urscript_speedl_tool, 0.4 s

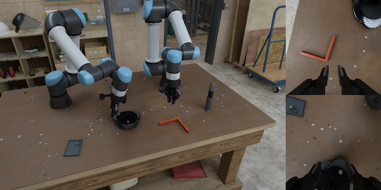R -188 715 993, -33 93 16, -15 -22 96, 61. L 160 673 1035, 0 100 0, -64 0 77, 24. Camera 825, -1 52 85, 100 1 0

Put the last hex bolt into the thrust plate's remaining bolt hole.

speedl(in_tool([0.130, -0.091, 0.011, -0.13, -0.50, -0.49]), a=5) # right
rq_move(74) # right
speedl(in_tool([0.001, 0.000, 0.000, 0.00, 0.00, 0.00]), a=5) # left
rq_move(183) # left
